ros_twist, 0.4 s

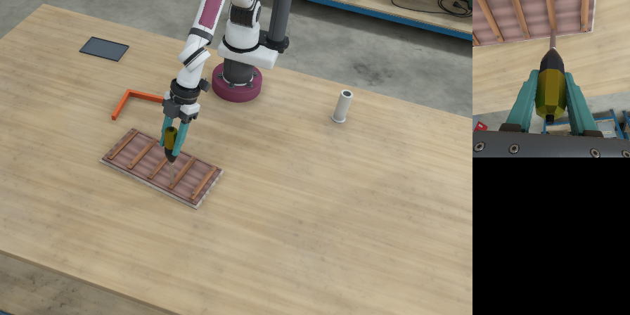R 493 -30 939, 29 -13 -95, 39 92 0, 33. Camera 1196 291 1781, -65 -14 -75, -31 95 9

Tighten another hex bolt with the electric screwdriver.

twist: {linear: {x: 0.001, y: -0.001, z: -0.017}, angular: {x: 0.00, y: 0.00, z: 0.00}}
gripper: {position: 0.023}
